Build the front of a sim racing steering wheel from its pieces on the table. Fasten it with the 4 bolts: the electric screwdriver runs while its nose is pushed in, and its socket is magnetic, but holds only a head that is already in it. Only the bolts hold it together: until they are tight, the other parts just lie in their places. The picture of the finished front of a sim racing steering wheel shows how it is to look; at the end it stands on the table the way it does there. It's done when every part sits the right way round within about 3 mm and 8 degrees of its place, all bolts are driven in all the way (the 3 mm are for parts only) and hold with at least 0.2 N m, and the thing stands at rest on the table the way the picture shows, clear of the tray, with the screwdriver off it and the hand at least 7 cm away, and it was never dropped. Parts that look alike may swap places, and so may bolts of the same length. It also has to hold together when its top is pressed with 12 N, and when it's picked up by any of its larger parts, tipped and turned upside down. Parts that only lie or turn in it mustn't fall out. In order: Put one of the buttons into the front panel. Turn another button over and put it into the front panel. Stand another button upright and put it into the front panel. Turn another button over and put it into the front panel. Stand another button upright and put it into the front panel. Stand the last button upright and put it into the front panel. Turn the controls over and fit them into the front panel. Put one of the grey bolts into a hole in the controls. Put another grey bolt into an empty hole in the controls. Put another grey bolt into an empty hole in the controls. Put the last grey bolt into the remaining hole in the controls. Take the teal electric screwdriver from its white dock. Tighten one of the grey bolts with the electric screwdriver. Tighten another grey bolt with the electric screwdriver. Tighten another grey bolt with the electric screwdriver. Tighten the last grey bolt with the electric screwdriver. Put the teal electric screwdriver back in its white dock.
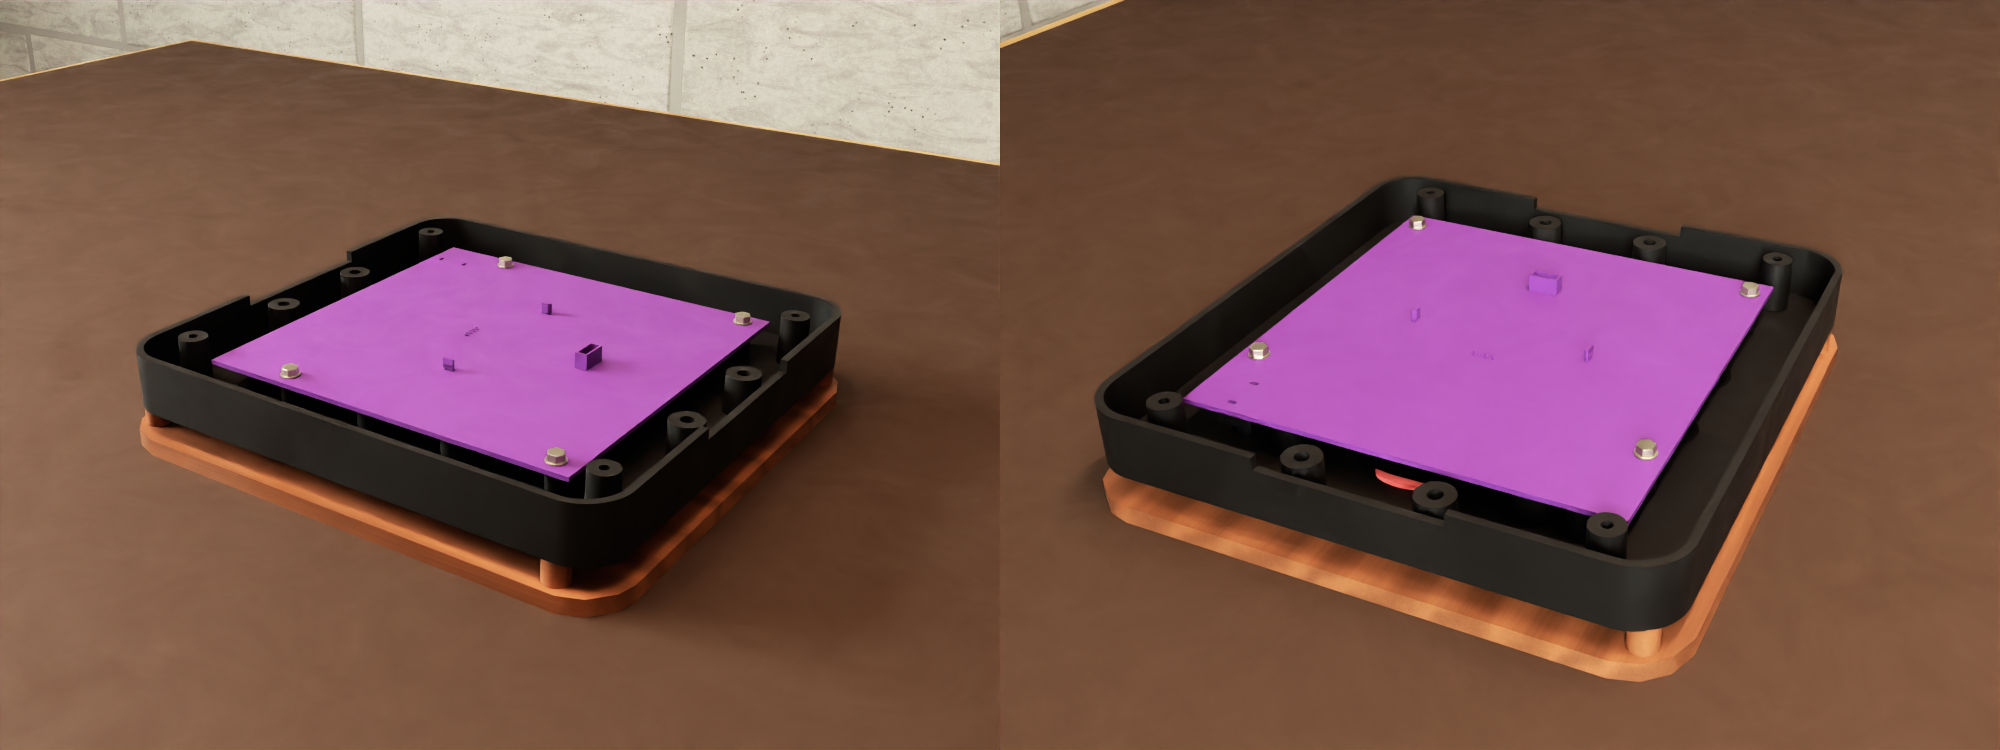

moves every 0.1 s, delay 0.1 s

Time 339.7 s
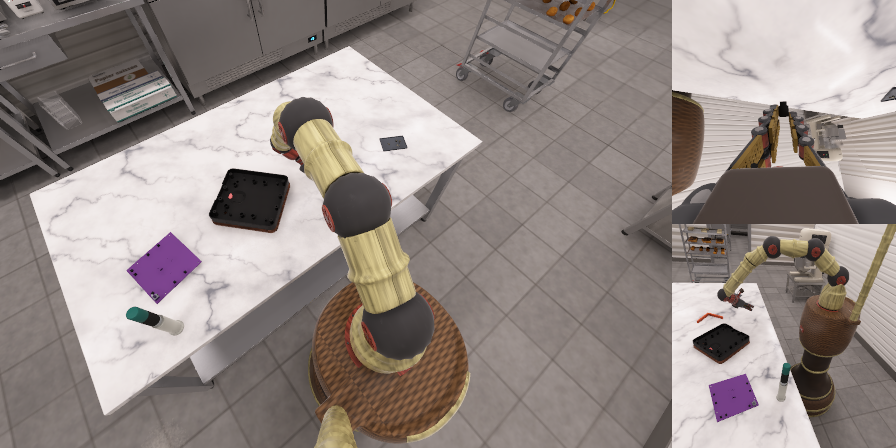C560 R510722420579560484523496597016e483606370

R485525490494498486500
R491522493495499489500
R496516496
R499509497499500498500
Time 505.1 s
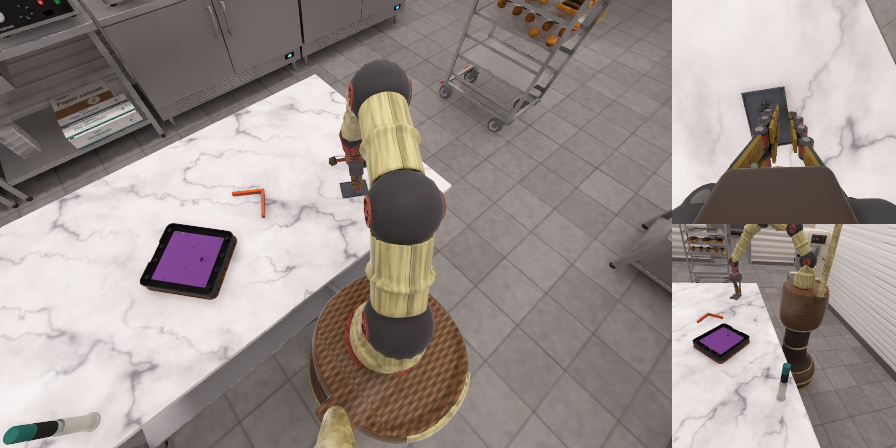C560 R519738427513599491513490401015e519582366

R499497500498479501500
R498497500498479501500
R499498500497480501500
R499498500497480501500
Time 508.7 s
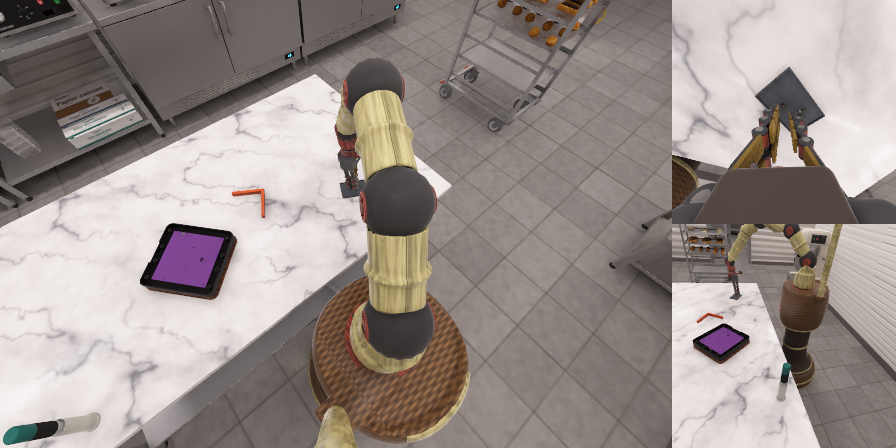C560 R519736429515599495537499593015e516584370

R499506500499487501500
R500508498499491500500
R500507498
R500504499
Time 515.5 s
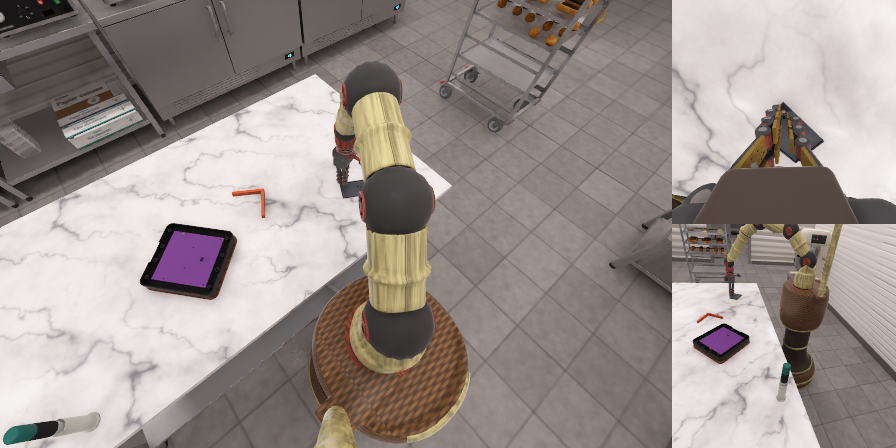C560 R508740437502600505553495585009e516586371

R499500499
hold
hold
hold
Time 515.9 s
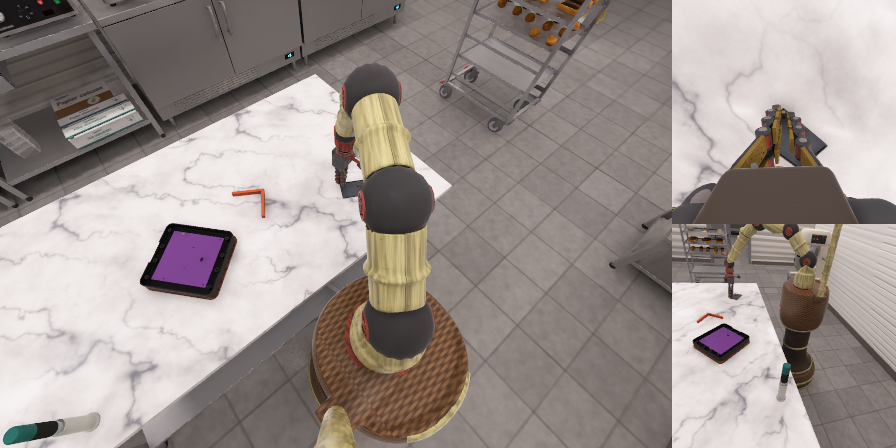C560 R507741438500600506556495583009e516587372

R500499499
hold
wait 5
R499500499
R499502499
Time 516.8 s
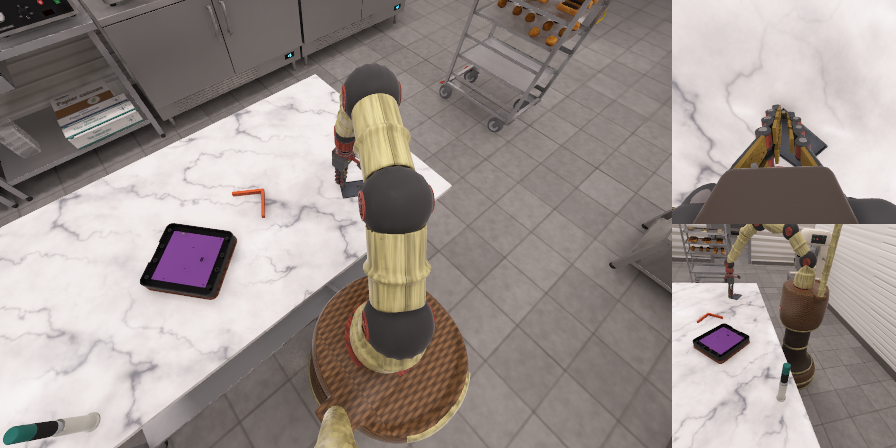C560 R507741438500600506556495583009e516587372

R499503499
R500501500
hold
hold
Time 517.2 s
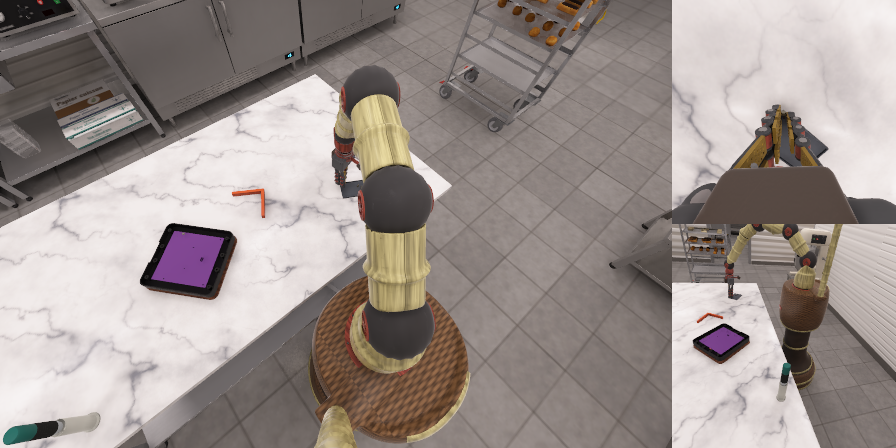C560 R507743438500600506556495583009e516588372

hold
hold
hold
hold
R500499498500500500506
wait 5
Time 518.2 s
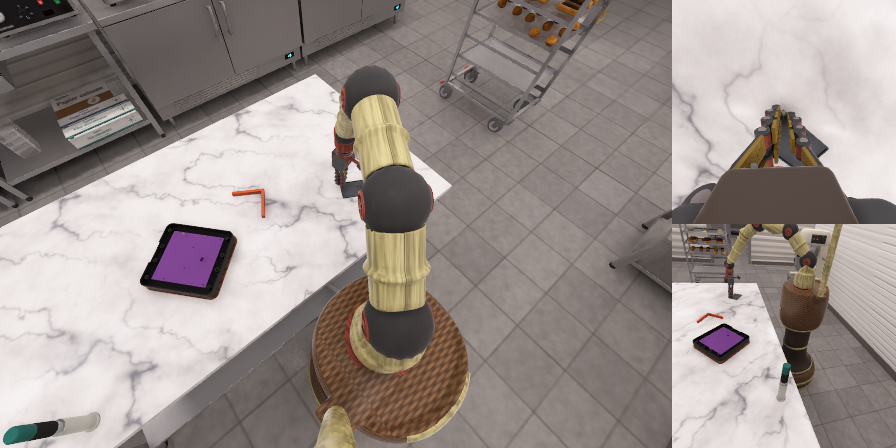C560 R507743438500600506556495583013e516589372

hold
hold
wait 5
R500498499499500499500
R500497499498500498500
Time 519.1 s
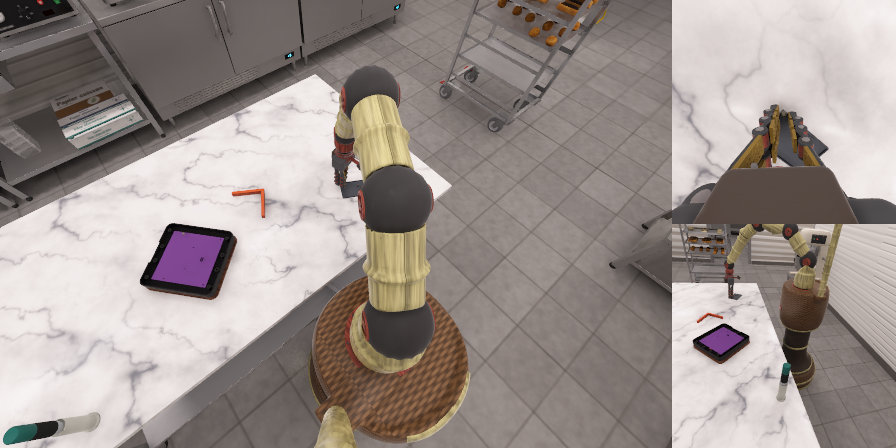C560 R507743438500600506556495583015e516589372

R499496500496500494500
R499495500493499490500
R498495501491499487500
R498495501489500485500
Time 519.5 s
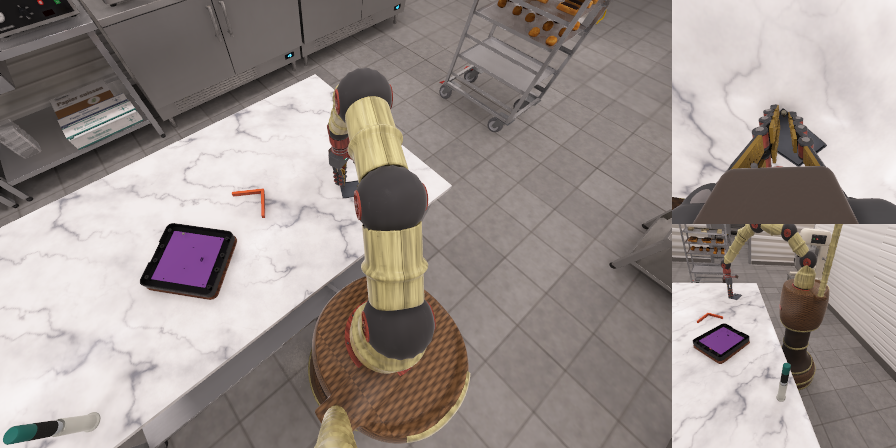C560 R507742438510600499555496584015e513591374

R497495501489500483500
R497495501489500483500
R496497500489499483500
R496498500488499483500
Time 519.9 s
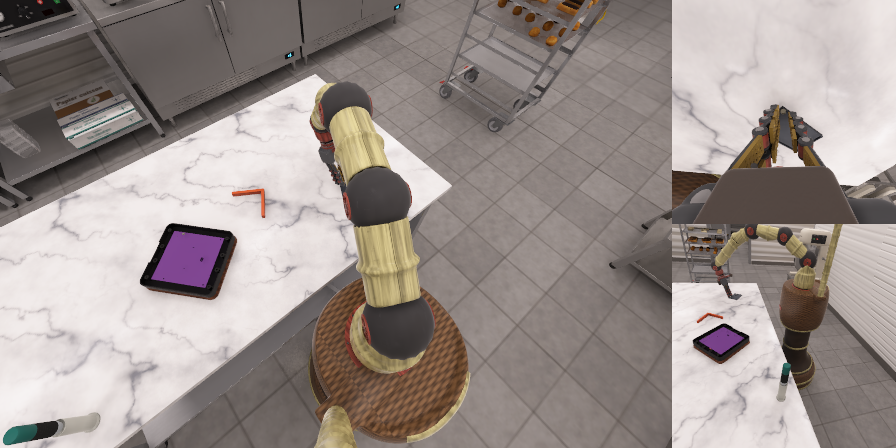C560 R506740438531594483554497584015e505600377

R497499501489500483500
R497499501490500485500
R498498500492500488500
R498498499494499492500
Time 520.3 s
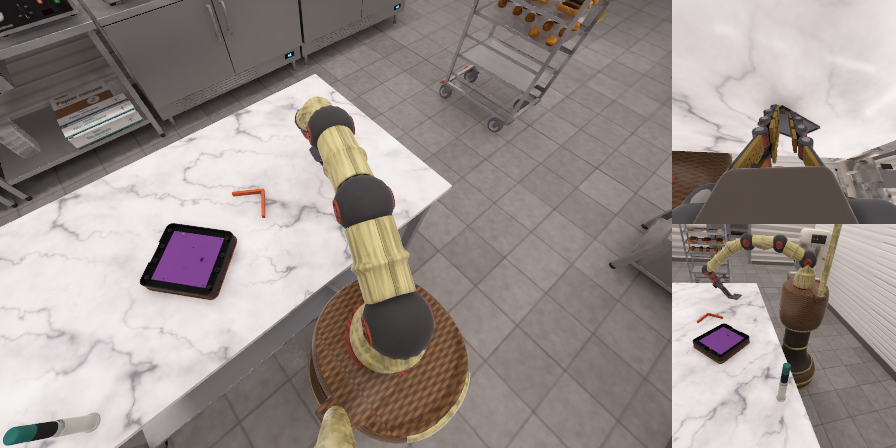C560 R506740439550582470553499585015e497618381

R499498499497500495500
R500498498499500498500
hold
hold
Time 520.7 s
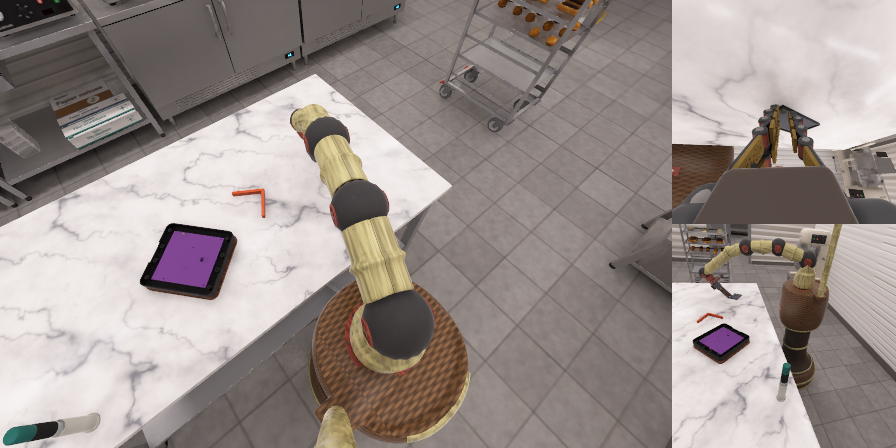C560 R505739439554577467553499585015e494626382

hold
hold
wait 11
R501499498
R501501498
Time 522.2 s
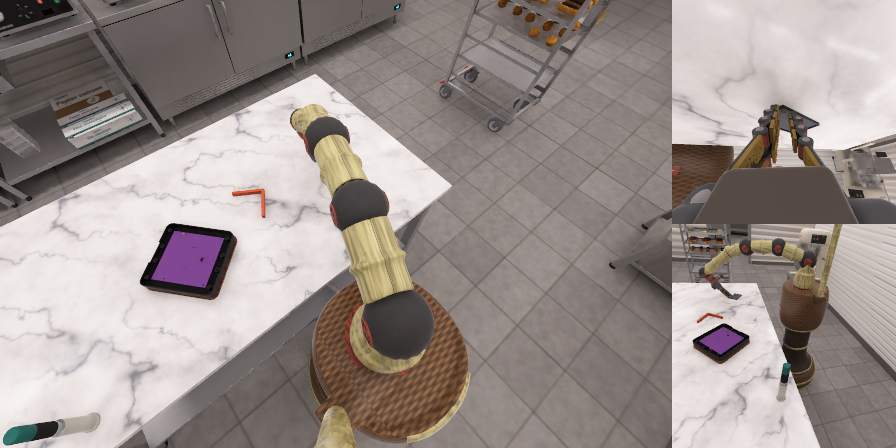C560 R505739439554577467553499585015e494626382

R501502498
R501502498500500500492
R501501498
hold
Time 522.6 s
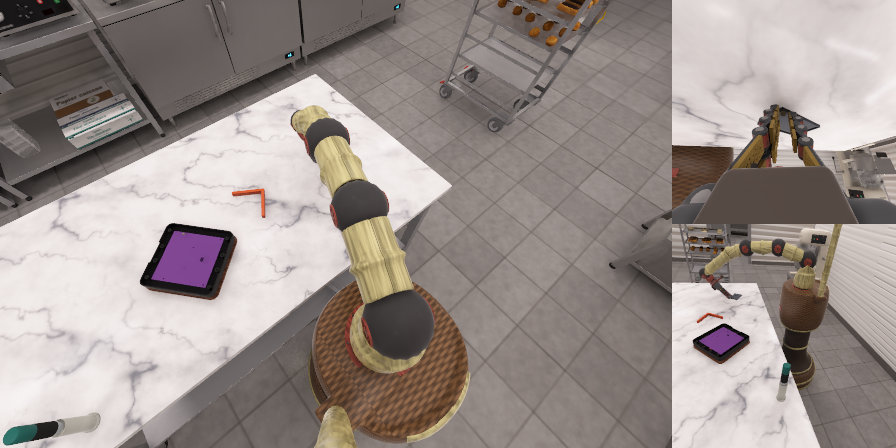C560 R505741439554577467553499585015e494627382

hold
hold
hold
hold
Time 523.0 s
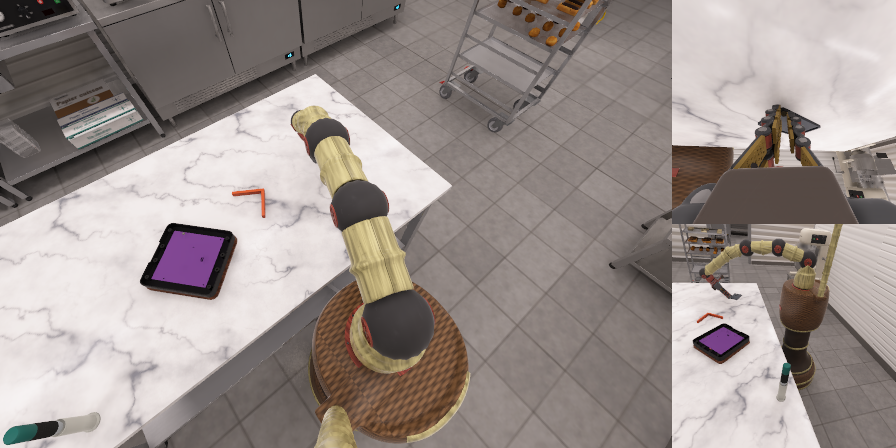C560 R505741439554577467553499585009e494628383

hold
R501499499501500500497
hold
hold
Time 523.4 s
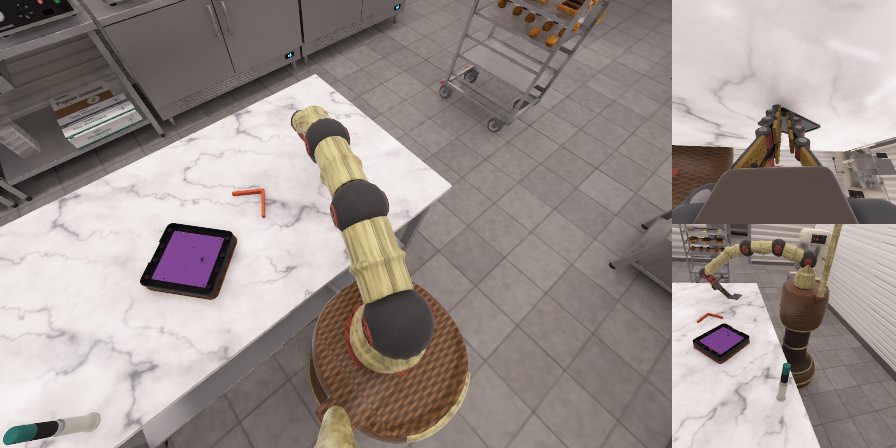C560 R506741439554577467553499585008e494628383

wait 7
R500497498
R500494497
R495487495501499501500
R488478491501498503500
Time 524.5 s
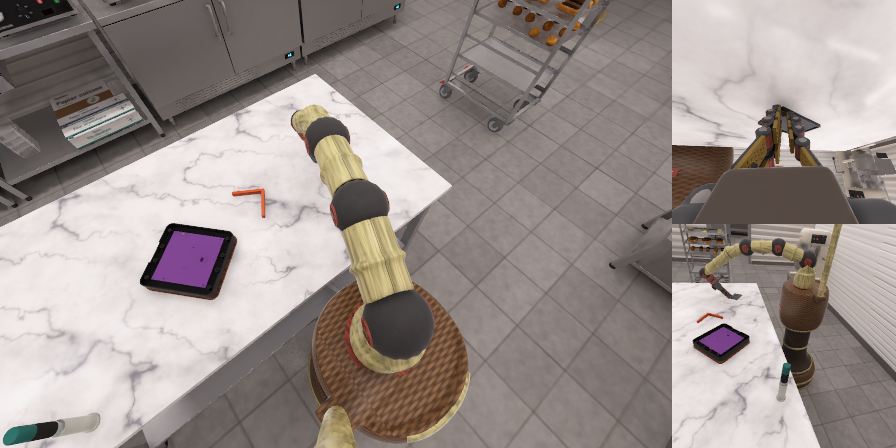C560 R506740439554577467553499585008e494626382

R477472484501497506500
R468471477502497508500
R459473473502496510500
R455476471502496510500
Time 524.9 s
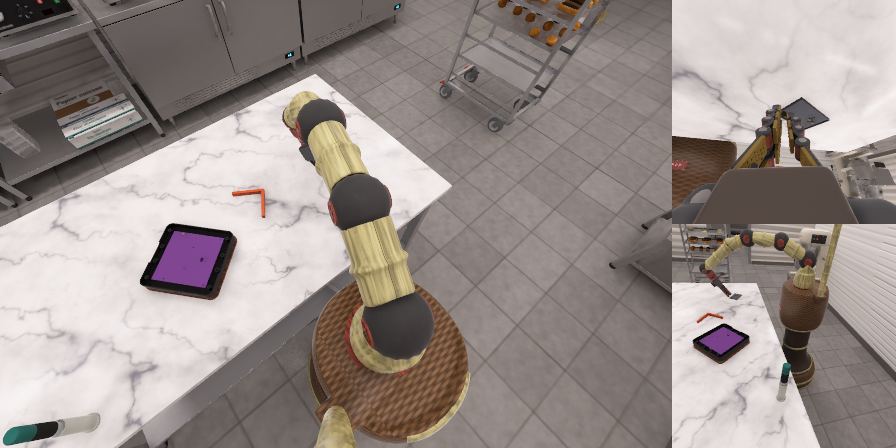C560 R497732434550582471549501587008e491611378

R453480469502495511500
R452483468502495511500
R453484467502495511500
R453487467502495510500
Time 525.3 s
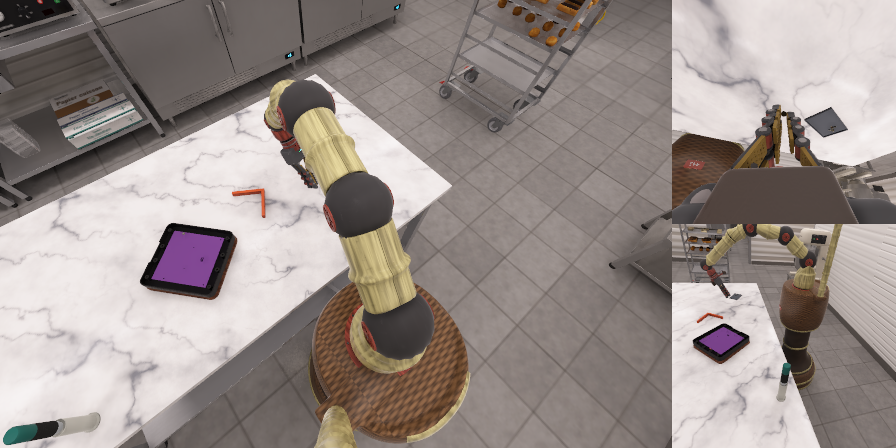C560 R477724421538590478542505591008e486593369

R453489468502495510500
R454492468502495510500
R454492469503495511500
R454493468503495511500
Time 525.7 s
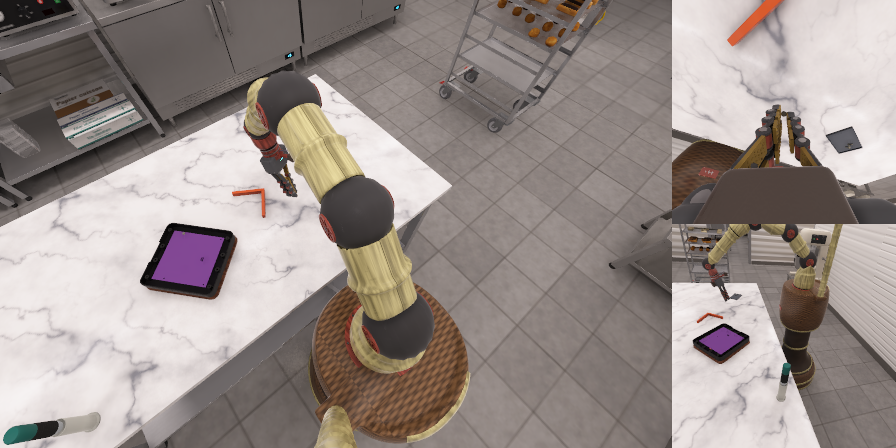C560 R458720409527595484534506594008e480583359

R453493468503495510500
R453496468503495510500
R453497468503495510500
R454497468504494510500
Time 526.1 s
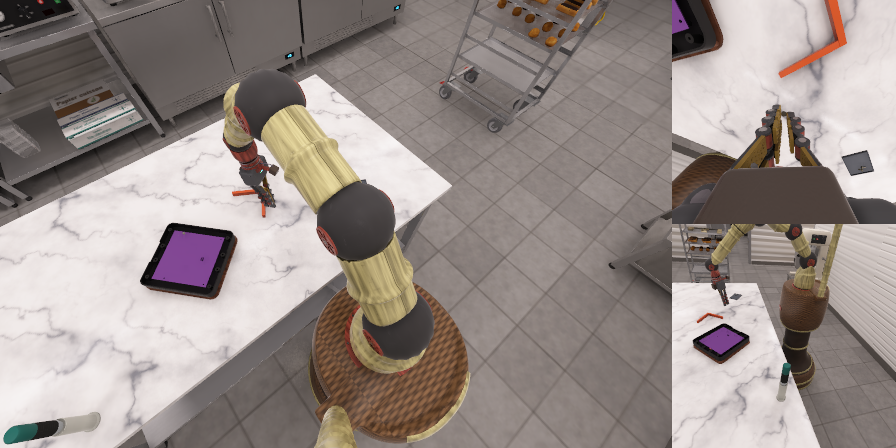C560 R439719397516598491526505596008e475575349

R455498467504494510500
R455501467504494510500
R455504468504494510500
R454508469504494510500
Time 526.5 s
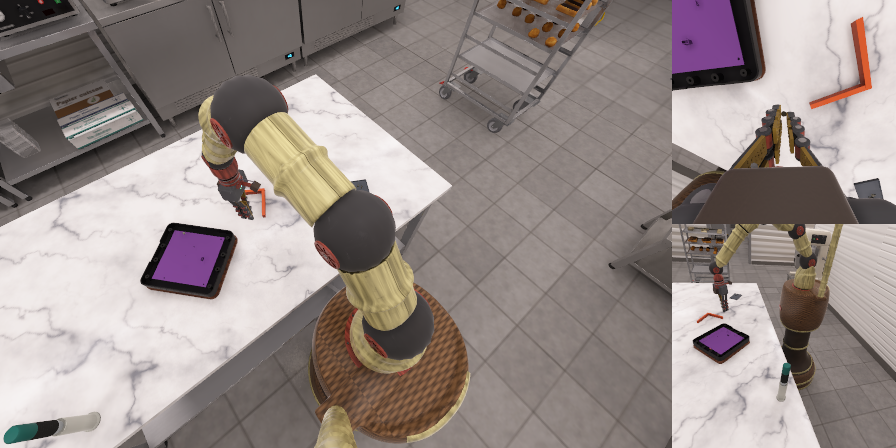C560 R421720384504600497517502598008e469571340

R455511470504495510500
R457514472504495509500
R465516477504495508500
R476517485503496506500
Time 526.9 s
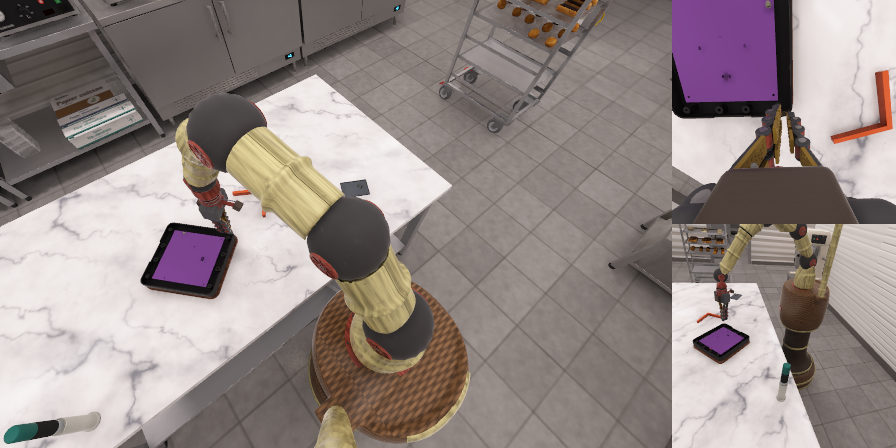C560 R403725373492600503510497599008e462573332

R488515492
R496510497
R500504500
R501500500500500501500
